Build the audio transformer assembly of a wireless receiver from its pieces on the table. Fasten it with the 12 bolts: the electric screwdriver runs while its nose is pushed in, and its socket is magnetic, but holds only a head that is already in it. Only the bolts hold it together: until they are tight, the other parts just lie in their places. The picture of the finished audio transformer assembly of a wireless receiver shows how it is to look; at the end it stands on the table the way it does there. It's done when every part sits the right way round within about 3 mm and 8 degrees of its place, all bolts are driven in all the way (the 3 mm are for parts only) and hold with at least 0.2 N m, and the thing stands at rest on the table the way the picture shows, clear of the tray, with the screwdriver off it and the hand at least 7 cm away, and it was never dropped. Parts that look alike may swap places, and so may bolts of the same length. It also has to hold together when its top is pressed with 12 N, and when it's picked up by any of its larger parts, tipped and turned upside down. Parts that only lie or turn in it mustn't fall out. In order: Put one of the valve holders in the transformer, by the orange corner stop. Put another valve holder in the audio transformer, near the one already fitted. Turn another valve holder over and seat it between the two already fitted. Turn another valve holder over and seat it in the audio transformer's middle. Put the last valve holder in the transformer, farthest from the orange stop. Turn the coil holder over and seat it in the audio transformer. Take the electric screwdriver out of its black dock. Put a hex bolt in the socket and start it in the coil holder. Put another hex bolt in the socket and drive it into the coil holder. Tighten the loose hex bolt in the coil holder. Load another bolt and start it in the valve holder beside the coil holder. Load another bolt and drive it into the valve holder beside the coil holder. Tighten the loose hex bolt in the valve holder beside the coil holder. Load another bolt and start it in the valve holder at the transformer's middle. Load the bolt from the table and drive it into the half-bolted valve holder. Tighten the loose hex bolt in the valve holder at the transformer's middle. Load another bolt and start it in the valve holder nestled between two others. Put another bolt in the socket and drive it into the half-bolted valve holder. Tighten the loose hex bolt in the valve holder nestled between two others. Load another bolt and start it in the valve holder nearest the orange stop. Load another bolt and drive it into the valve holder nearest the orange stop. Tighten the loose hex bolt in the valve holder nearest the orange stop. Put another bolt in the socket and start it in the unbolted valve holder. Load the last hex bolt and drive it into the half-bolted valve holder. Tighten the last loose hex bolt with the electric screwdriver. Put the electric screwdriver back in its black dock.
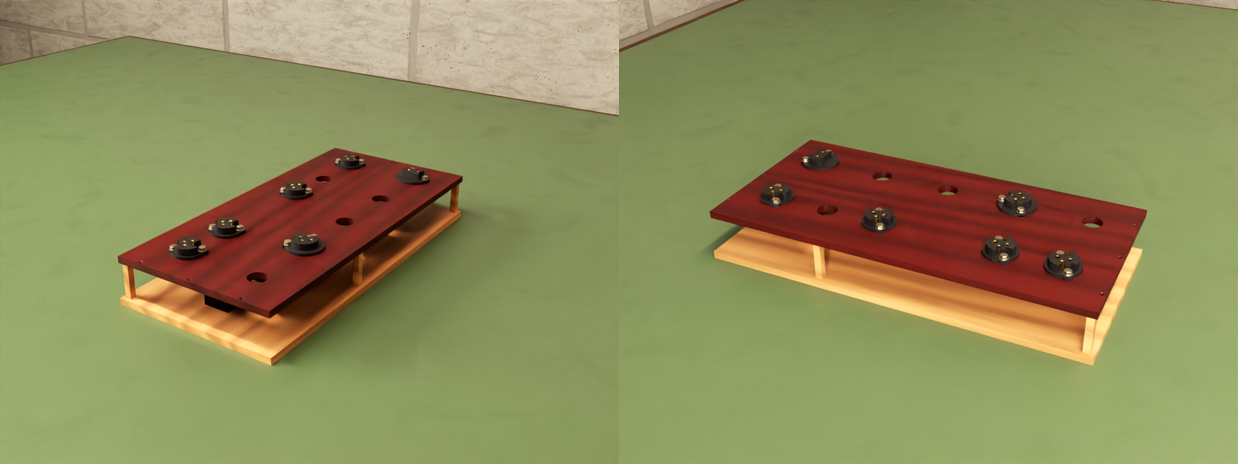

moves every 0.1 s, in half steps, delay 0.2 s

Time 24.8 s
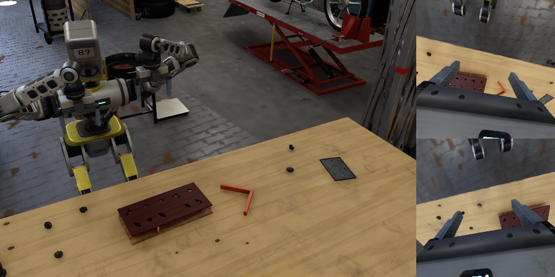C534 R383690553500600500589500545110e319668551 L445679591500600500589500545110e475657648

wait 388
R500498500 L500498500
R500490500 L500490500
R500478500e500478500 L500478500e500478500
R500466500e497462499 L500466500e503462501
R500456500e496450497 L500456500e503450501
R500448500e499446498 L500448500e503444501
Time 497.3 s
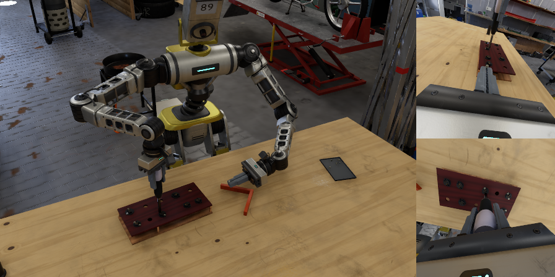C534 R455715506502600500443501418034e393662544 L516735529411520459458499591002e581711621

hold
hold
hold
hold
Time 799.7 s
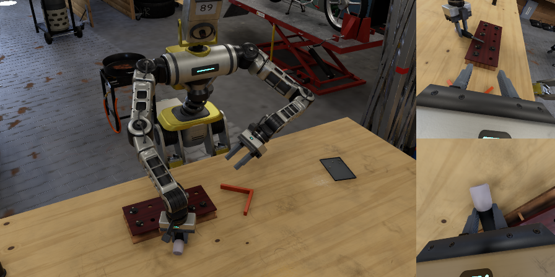C534 R473756481502598518400500509029e440681532 L518720542426555462454499589056e597696624

R502438499 L556456537481502538500
R502424499 L559452537480504541500
R503418501 L553454534480504539500
R504418504502498499500 L539460523481502534500
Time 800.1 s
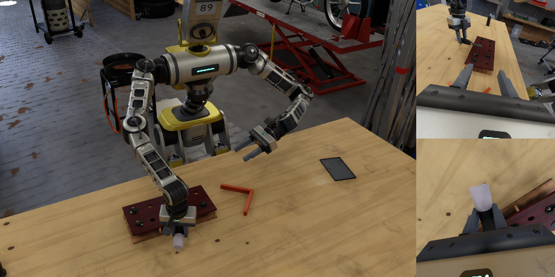C534 R474747481502598517400500509029e435676531 L527712547415533459456499590056e599699638

R507424510504494494500 L520468512487502527500
R513434518504486487500 L499478503491502518500
R520446526505478479500 L486488494496500511500
R530460537505470470500 L483496493498500505500
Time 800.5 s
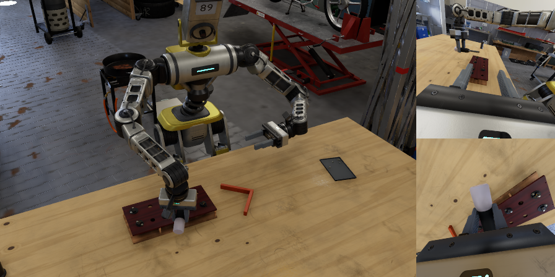C534 R475730482503598518400502507029e430669530 L536704553409506458458500591056e597704647

R537470546504466464500 L486500494
R539476550503464461500 L491500496
R541476551502462459500
R543476550499462458500 L498500501
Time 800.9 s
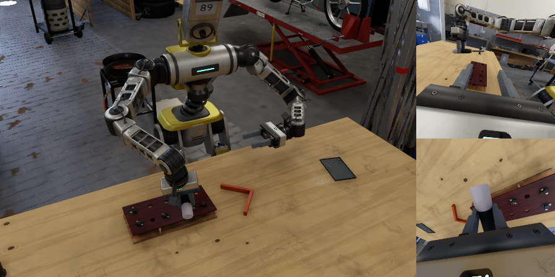C534 R481721490519595523404523486029e423668531 L533702552409500458458500591056e595706646

R541476551496464457500
R541476551494466456500
R541478551493468454500
R543480550490468454500
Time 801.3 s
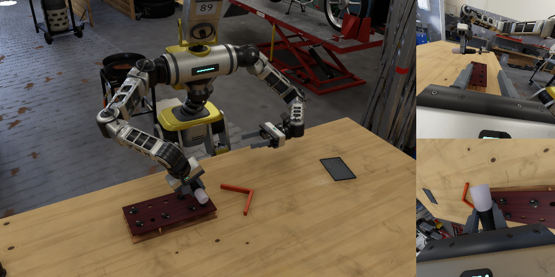C534 R489717499538588530420547464029e415672533 L532702551409500458458500591056e595706645

R543480550488470454500
R541478551486472455500
R541476551484474454500
R541476551481476454500
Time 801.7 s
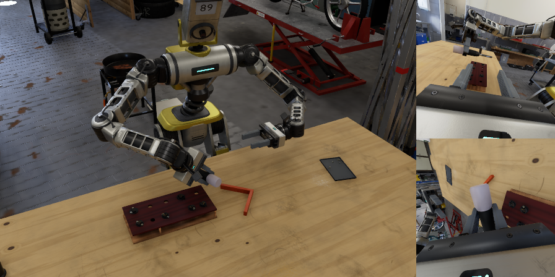C534 R499712512559572536455567441029e410677537 L532702551409500458458500591056e595706645

R540476549480478452500
R538474548480480452500
R535474547478482453500
R533474548477484454500
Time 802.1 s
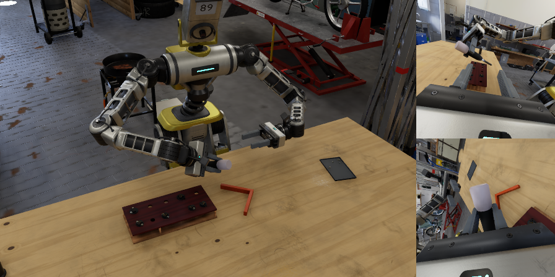C534 R508707523575553540492567426029e407684540 L532702551409500458458500591056e595706645

R534472550476486452500
R536472549476488452500
R535472547476490452500
R534472546474494453500
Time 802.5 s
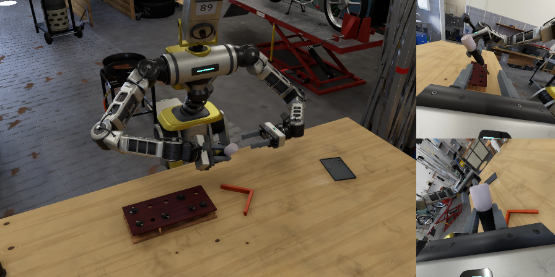C534 R516701533585531542523550416029e407692545 L532702551409500458458500591056e595706645

R532476546474498453500
R530478541476500456500
R525480532479500463500
R519484524485500474500
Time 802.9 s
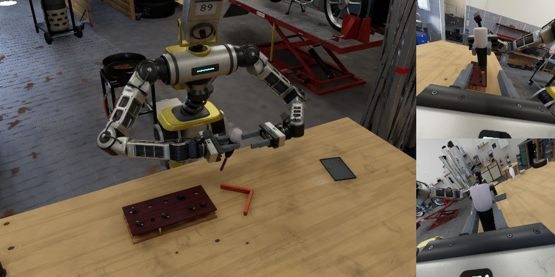C534 R524696543590507542540521411029e410703551 L532702551409500458458500591056e595706645

R511490517492500484500
R504494509496500491500
R502498504
hold
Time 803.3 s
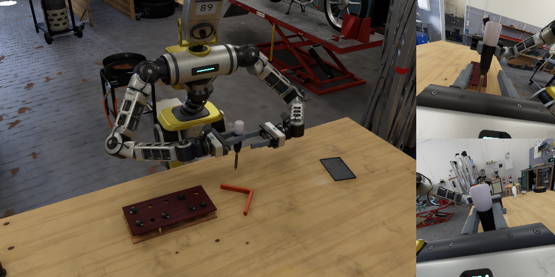C534 R528692549590493542542501409029e414711556 L532702551409500458458500591056e595706645

hold
hold
hold
hold
hold
